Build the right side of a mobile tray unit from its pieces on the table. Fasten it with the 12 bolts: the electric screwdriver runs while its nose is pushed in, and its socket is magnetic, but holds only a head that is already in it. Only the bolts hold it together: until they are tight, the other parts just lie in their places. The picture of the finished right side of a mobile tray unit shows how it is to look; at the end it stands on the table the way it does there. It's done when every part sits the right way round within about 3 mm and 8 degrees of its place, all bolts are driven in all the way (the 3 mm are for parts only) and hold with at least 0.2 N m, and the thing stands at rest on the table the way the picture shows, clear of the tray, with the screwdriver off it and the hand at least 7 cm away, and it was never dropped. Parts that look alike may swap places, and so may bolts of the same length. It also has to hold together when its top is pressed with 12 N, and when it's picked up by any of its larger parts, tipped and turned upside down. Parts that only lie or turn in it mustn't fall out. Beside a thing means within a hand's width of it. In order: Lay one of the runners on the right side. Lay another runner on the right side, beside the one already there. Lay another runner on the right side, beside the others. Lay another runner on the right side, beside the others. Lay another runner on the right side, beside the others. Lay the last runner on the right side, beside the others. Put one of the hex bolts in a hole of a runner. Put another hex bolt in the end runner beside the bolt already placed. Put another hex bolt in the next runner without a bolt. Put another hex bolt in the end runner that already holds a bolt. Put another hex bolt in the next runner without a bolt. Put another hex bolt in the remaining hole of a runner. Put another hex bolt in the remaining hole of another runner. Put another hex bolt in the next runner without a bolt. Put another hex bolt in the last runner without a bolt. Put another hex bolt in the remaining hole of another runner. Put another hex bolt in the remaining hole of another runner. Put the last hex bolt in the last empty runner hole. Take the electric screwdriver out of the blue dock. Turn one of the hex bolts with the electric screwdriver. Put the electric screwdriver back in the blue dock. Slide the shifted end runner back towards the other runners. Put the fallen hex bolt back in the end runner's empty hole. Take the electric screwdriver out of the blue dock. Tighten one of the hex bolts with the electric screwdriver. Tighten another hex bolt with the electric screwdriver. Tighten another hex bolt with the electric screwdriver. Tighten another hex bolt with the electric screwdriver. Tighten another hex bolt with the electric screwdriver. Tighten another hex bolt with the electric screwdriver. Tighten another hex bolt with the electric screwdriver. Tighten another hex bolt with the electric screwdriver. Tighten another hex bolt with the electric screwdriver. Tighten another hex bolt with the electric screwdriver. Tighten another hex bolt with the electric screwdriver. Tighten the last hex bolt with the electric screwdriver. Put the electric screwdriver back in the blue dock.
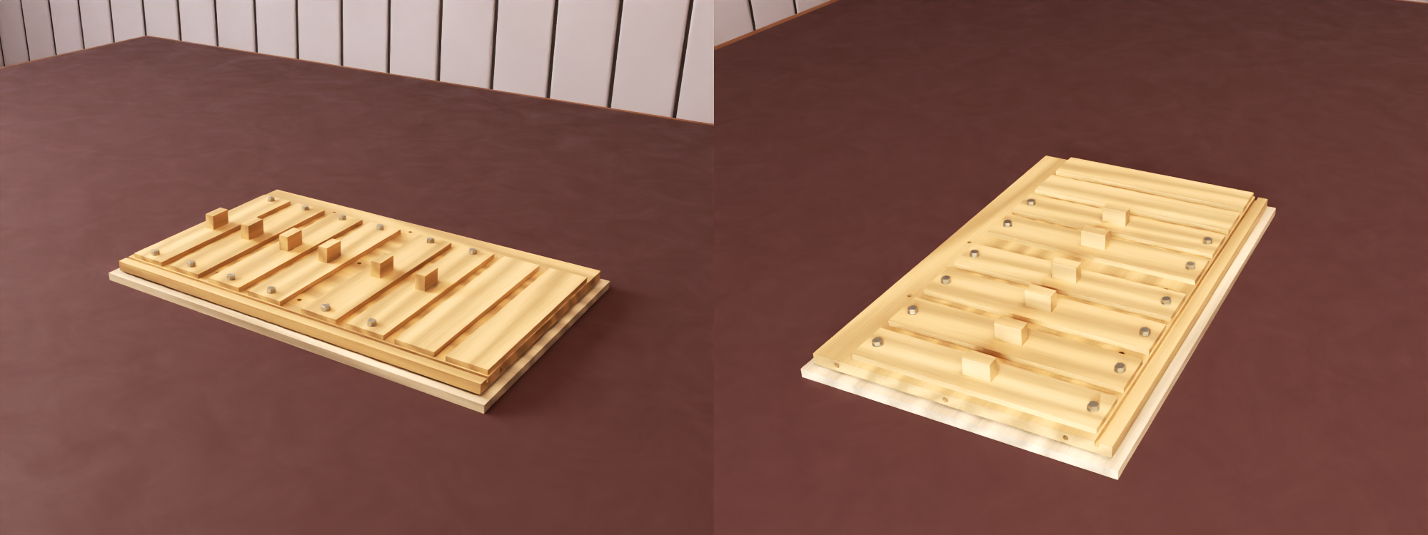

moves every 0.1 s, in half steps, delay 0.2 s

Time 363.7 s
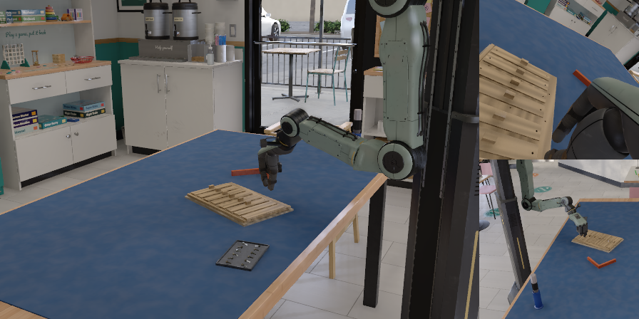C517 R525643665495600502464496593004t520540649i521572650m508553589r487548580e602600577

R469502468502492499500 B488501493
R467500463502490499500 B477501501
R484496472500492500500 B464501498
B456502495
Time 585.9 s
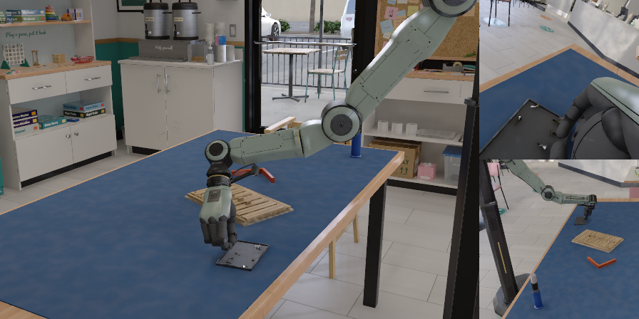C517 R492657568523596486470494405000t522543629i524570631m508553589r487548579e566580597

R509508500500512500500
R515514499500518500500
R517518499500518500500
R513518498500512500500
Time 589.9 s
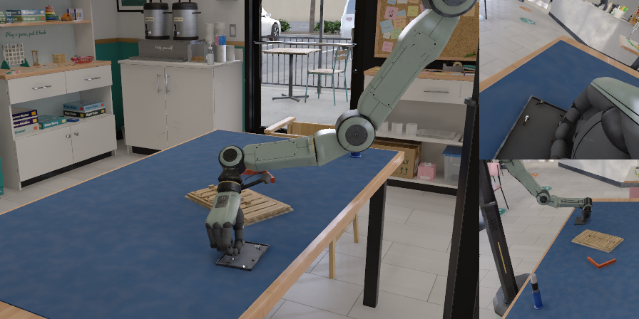C517 R496661568521596483456494410000t522545628i525566630m508553585r487549575e576586597

R500488500
hold
hold
hold
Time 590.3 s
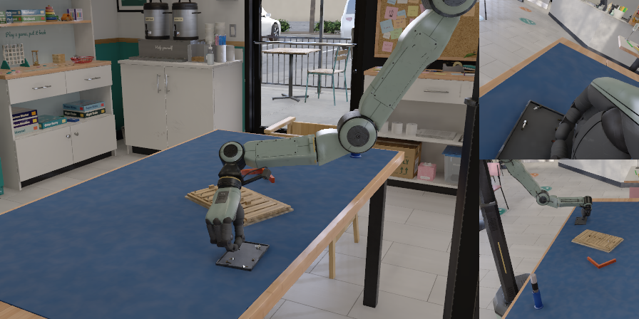C517 R496658568521596483456494410000t522545628i525566630m508553584r487549575e577587596

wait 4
R501500502
R501496511501502502500
R500494522503504505500
R500492542505504511500
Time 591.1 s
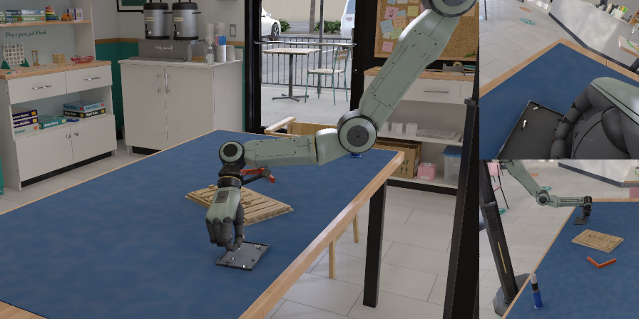C517 R496658568521596483456494410000t522545628i525566630m508553584r487549575e577587597

R503490561510506515500
R502484579511510519500
R502484588513510523500
R501484595516510524500
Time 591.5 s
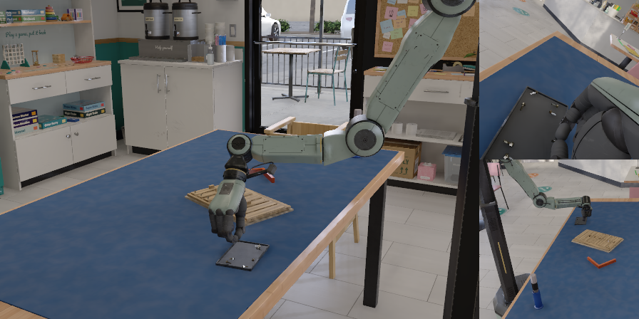C517 R496655579511599488452494412000t522545628i525566630m508553584r487549575e583590598

R501486595516510524500
R499488596517512523500
R498492594517512523500
R497494592517510521500
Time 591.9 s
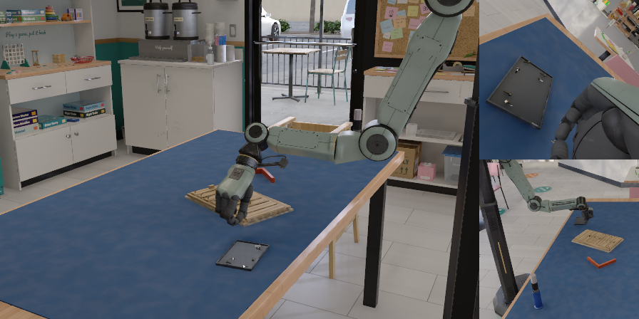C517 R496652601492600499446495416000t522545628i525566630m508553584r487549575e593594601

R496496593518510520500
R496496593519512522500
R494496594519512522500
R494494594519512522500
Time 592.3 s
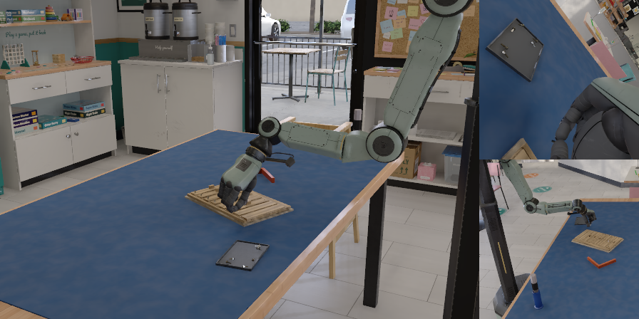C517 R495651622476596513440496420000t522545628i525566630m508553584r487549575e599596603

R496494593521510521500
R498494594521510521500
R499496596521512521500
R499500596523512520500
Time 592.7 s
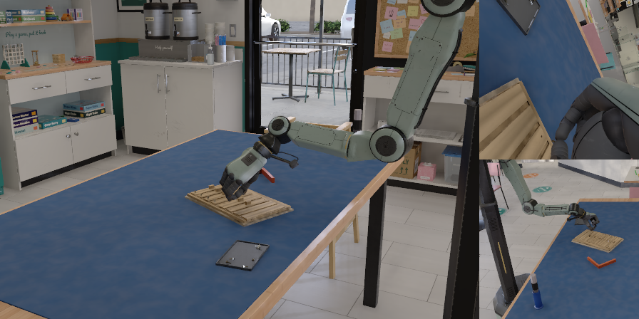C517 R494649643463588529434497425000t522545628i525566630m508553584r487549575e603596605

R497500592523512520500
R495502591523510520500
R496506593522510518500
R498510589521510516500
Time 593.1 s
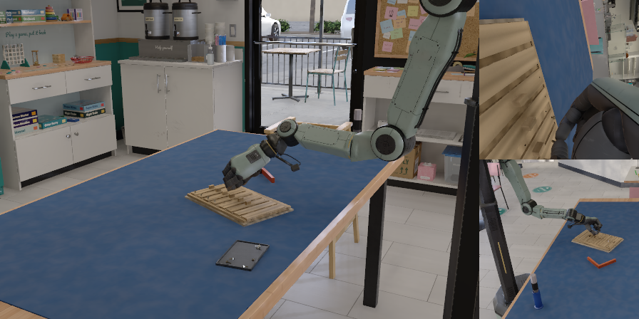C517 R493649665453576546428498430000t522545628i525566630m508553584r487549575e605596608

R499512585521510516500
R500516569518510514500
R500520551514506511500
R499520531510504506500
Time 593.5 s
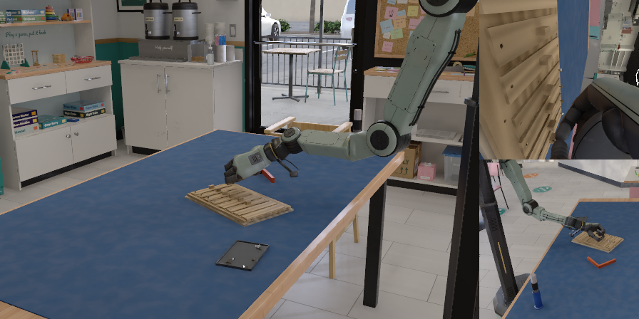C517 R493651685449561560424500435000t522545628i525566630m508553584r487549575e603595613

R500518513
R500512504
R500506500
hold
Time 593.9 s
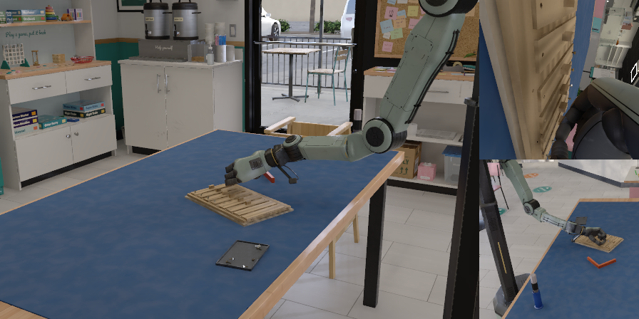C517 R493654691448556565422500437000t522545628i525565630m508553584r487549575e601593617

R500502500
hold
hold
R500500500501500502500
hold
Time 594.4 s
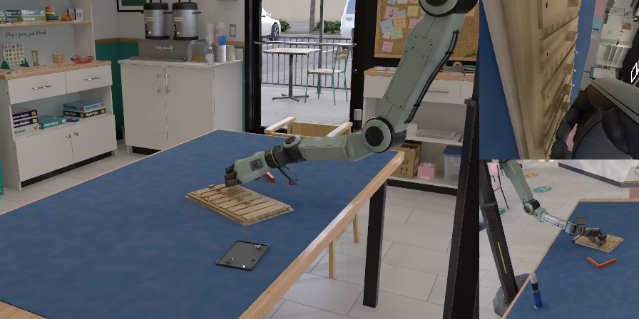C517 R493655691448556565422500437000t522545628i525565630m508553584r487549575e601593618

hold
hold
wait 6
R500500500500498500500
R502504499500494500500
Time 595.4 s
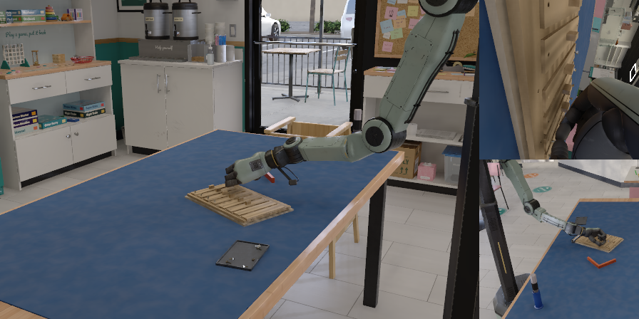C517 R493655691448555565422500437000t522545628i525565630m508553584r487549575e601593617

R502504499500492500500
R500502500
hold
hold
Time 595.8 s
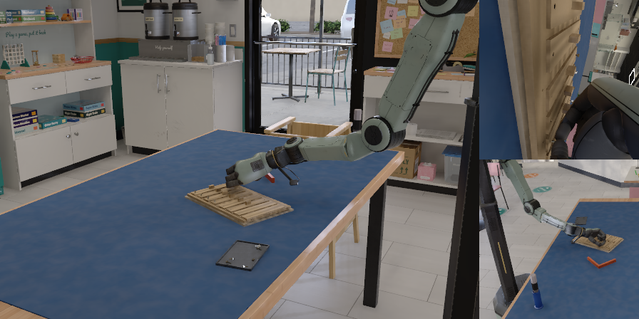C517 R493656691445555563425500434000t522545628i525565630m508553584r487549575e601593619

R500500500
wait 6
R500502500
R500504500
R500506500
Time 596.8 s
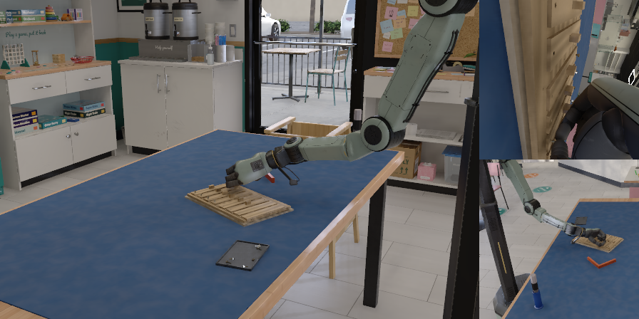C517 R493656691445555563425500434000t522545628i525565630m508553584r487549575e600592619

hold
hold
hold
hold
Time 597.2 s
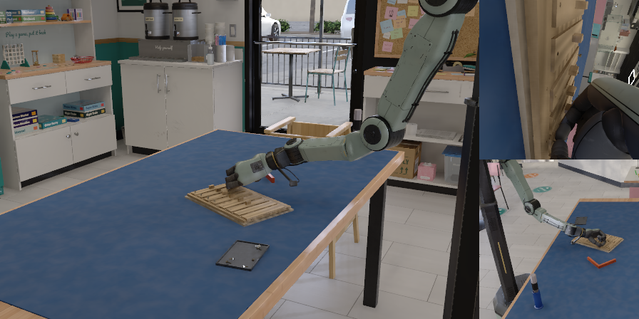C517 R493657691445555563425500434000t522546628i525565630m508553584r487549575e600592619

hold
hold
hold
Rt500499500i500501500
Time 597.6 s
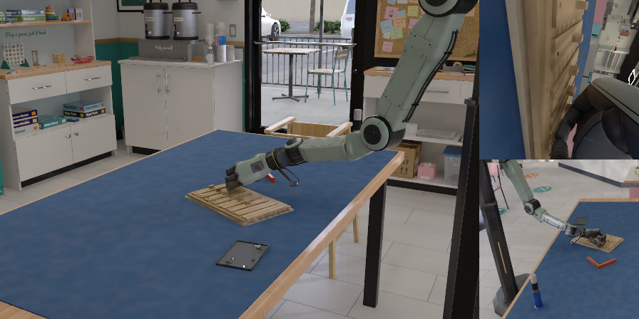C517 R493657691445555563425500434000t522546628i525565630m508553584r487549575e600592619

Ri500502500
Rt500498500
Rt500498500i500502500
Rt500499500i499503500m500500501r500500501
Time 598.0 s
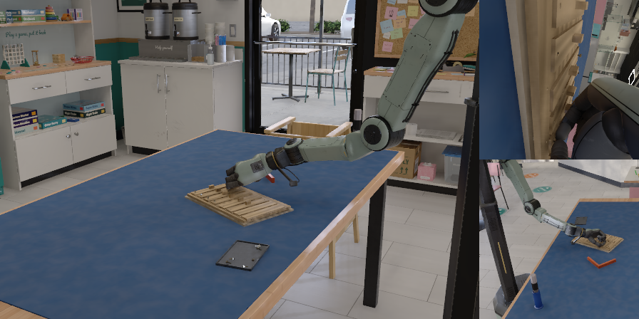C517 R493657691445555563425500434000t522545628i525566630m508553584r487549575e600592619

R499498498m500500502r500500502
R501494497r500499502
R503486496m500500503r500499503
R503482496m500500503
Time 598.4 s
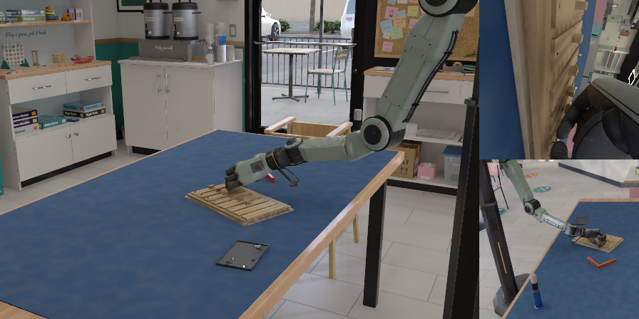C517 R493656691445555563425500434000t522543628i524569630m508553585r487549576e600592619

R503480496r500500502
R503480496m500500502
R502486499r500500501
hold
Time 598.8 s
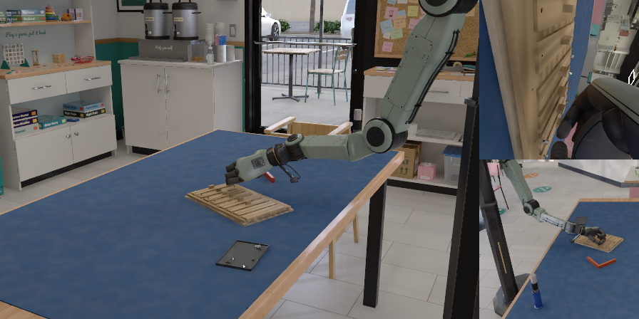C517 R494653690445555563425500434000t522543628i524570630m508553588r487549579e602593617

hold
hold
hold
hold
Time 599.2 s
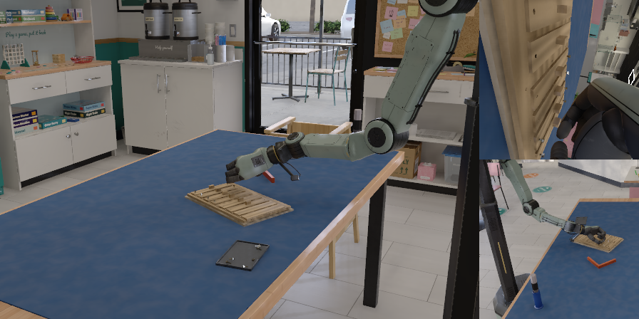C517 R494651690445555563425500434000t522543628i524570630m508553589r487548579e602594617

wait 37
R501498493499498498500
R501496484496498495500
R503494465492496493500
R506490444489492490500
R510492424487488486500
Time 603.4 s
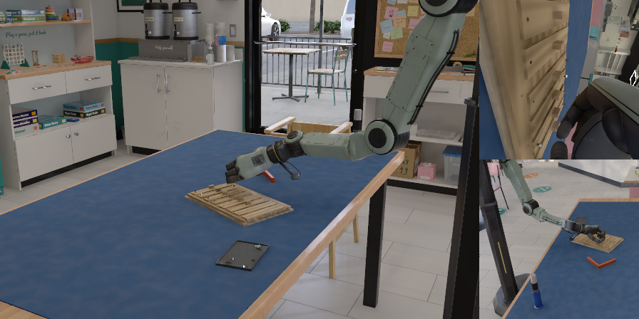C517 R494651688446558561426500433000t522543628i524570630m508553589r487548579e603594616

R511492411483486484500
R513498403482486480500
R512500401481484478500
R512504399481484478500
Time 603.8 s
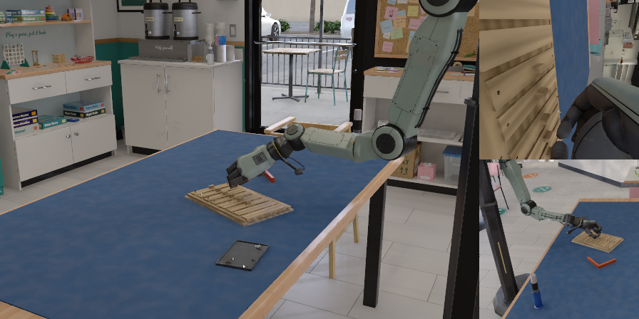C517 R496649670448570549432500427000t522543628i524570630m508553589r487548579e606596610

R509506398481484478500
R509506398483484477500
R510504400484484476500
R511502397484486476500
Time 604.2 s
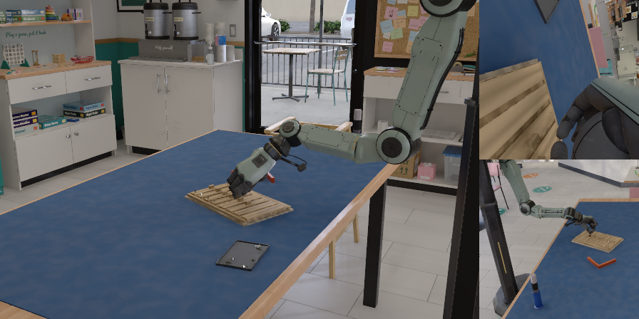C517 R499651647456584533441500419000t522543628i524570630m508553589r487548579e608597605

R511500397484486476500
R513502396483484475500
R511504397483484475500
R509506398486484476500
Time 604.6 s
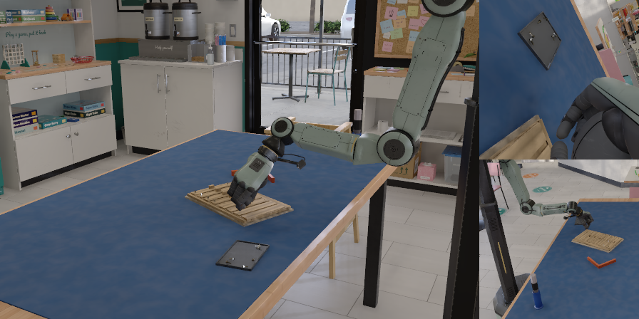C517 R502651624469593519450501414000t522543628i524570630m508553589r487548579e607598601

R509506398486484476500
R509508398485484474500
R509514398487484473500
R505516404489486477500
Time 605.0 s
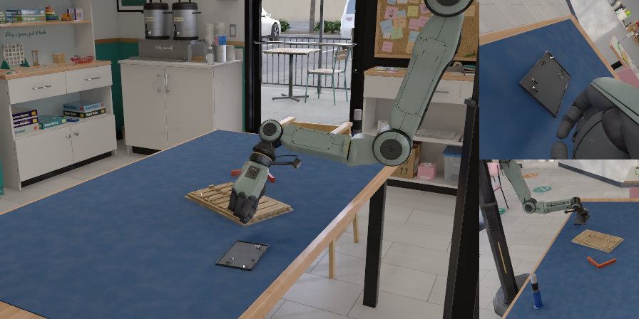C517 R504653601486599507460501408000t522543628i524570630m508553589r487548579e602597599

R505516418491488480500
R503512437492490484500
R502508457494494487500
R501504475
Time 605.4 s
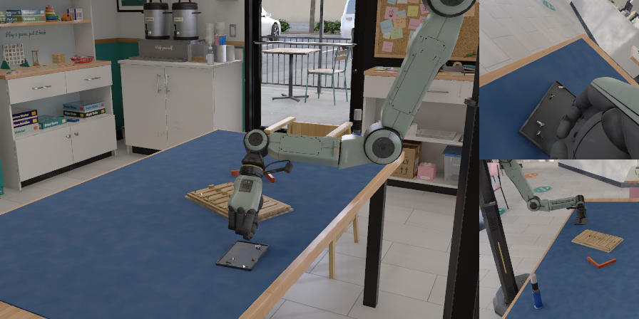C517 R506656581503600499470500405000t522543628i524570630m508553589r487548579e595595597

R501502488497498499500
hold
hold
hold
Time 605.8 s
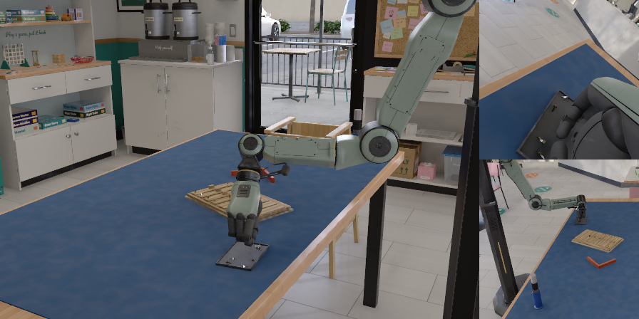C517 R506657576507600497472500404000t522543628i524570630m508553589r487548579e591594596

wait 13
R506502499
R516510497500496500500
R519516493
R514518493500496500500
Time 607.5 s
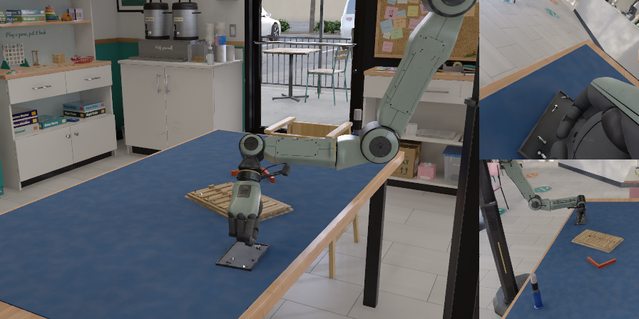C517 R507657576507600497472499404000t522543628i524570630m508553589r487548579e592594596

R506514490
R499508485
R498498486
R497488488501498497500
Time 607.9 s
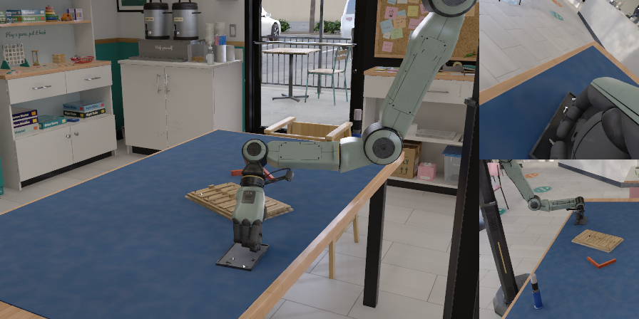C517 R509661574507600497475499403000t522543628i524570630m508553589r487548579e594595595

R497484493500494496500
R493486499499484489500
R490490503499476483500
R486494502498472481500
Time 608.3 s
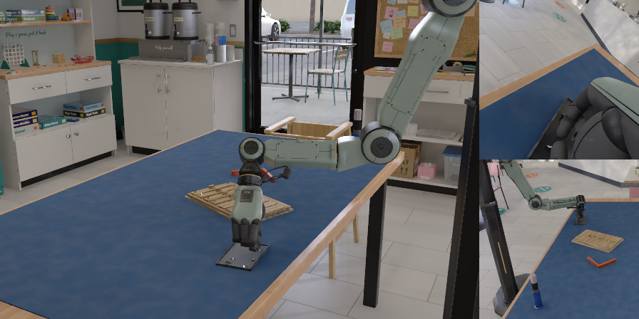C517 R509658572510599498478500402000t522543628i524570630m508553589r487548579e592594594

R487496502498474481500
R491496500499478485500
R496496500499484489500
hold
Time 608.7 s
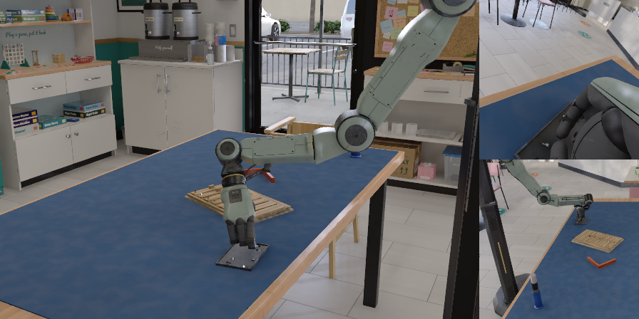C517 R507657573524597499498500400000t522543628i524570630m508553589r487548579e575586596

hold
R500500500
hold
hold
hold
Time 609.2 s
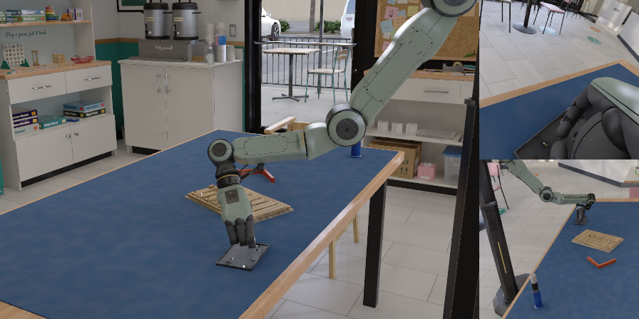C517 R506657573527596500503499400000t522543628i524570630m508553589r487548579e569582596

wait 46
R504504500
R509508500
R513512500500502500500
R515516499
R513518500500502500500
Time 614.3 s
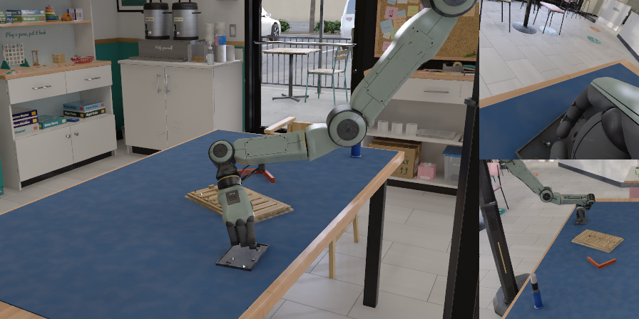C517 R507658573527596500503499400000t522543628i524570630m508553589r487548579e570583596

R507514501
R503510501
R500508500
hold
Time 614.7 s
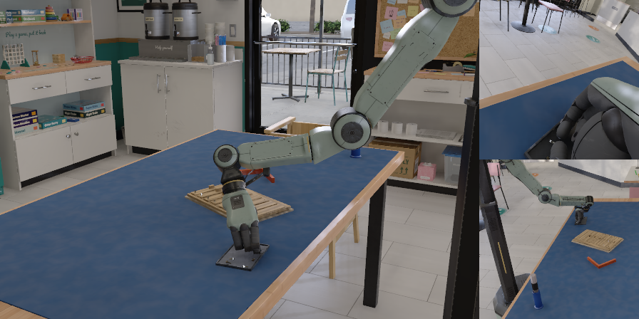C517 R510661573527596500502499400000t522543628i524570630m508553589r487548579e572584596

Rt500500501
hold
Rt500499501
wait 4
R502498499
R502496499
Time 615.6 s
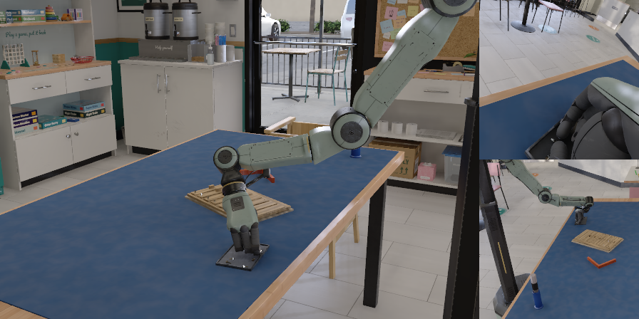C517 R510662573527596500502499400000t522543628i524570630m508553589r487548579e572584596

R502498499
R502504499
hold
hold
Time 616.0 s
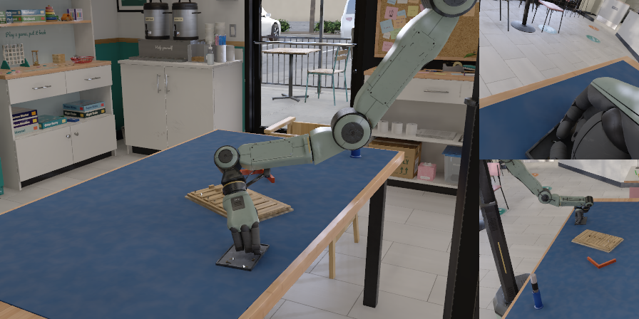C517 R510662573527596500502499400000t522543629i524570630m508553589r487548579e572584596

hold
hold
hold
hold
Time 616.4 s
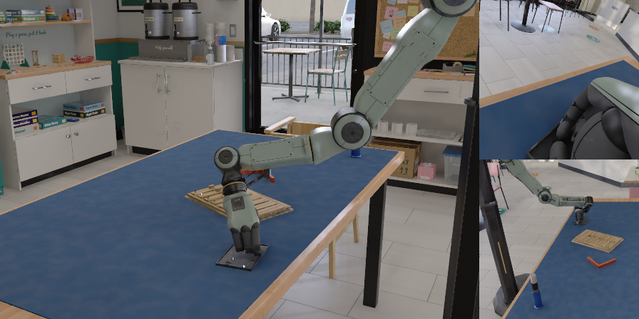C517 R510662573527596500502499400000t523543628i524570630m508553589r487548579e572584596

hold
hold
R498498501
R498496501
R498500501
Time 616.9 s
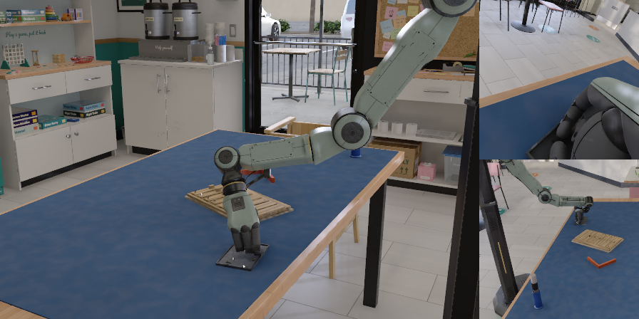C517 R510662573527596500502499400000t523543628i524570630m508553589r487548579e572584596

R500504500
hold
hold
hold
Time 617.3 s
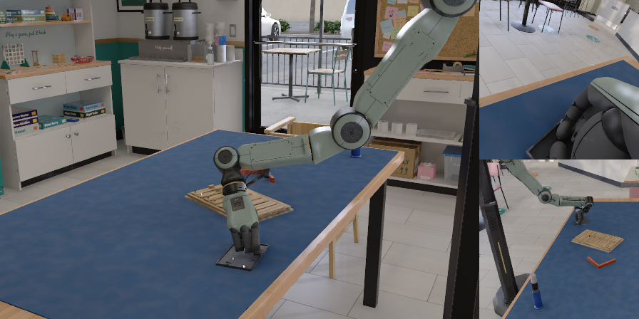C517 R510662573527596500502499400000t523543629i524570630m508553589r487548579e572584596

Rt499500500
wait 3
Ri500499500
Rt500504500i500496500
hold
Rt500504500i500495500
Rt500499500i500499500
Rt500500499i500499499m500500498r500500498
Rm500500497r500500497
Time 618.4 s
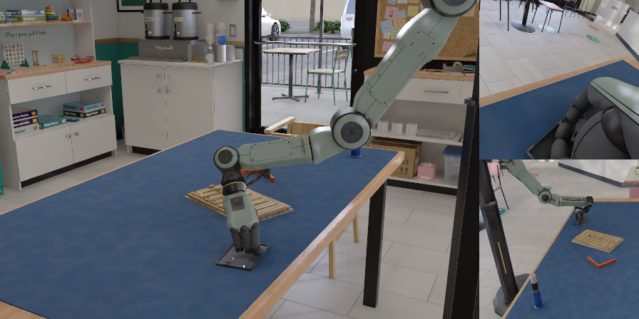C517 R510662573527596500502499400000t522546628i525567631m508553589r487548579e572584596

R500500500i500498499m500500496r500500497
R500498500t500502500r500501498
R500496500m500500498r500501498
R500494500
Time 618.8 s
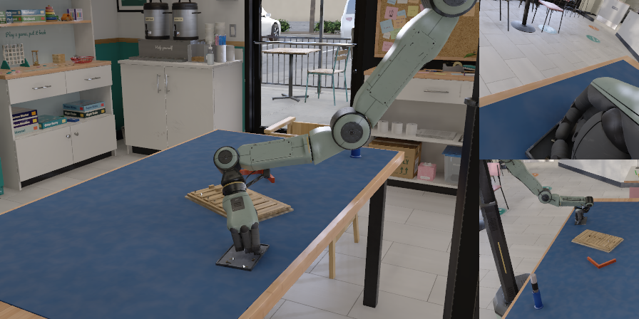C517 R510662573527596500502499400000t522546628i525566630m508553586r487549577e572584596

R500492500
R500490500
R500488500
R500484500
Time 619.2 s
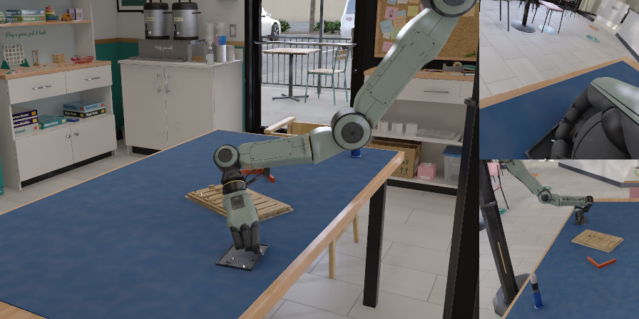C517 R510661573527596500502499400000t522546628i525566631m508553585r487550575e572584596

R500488500
hold
hold
hold
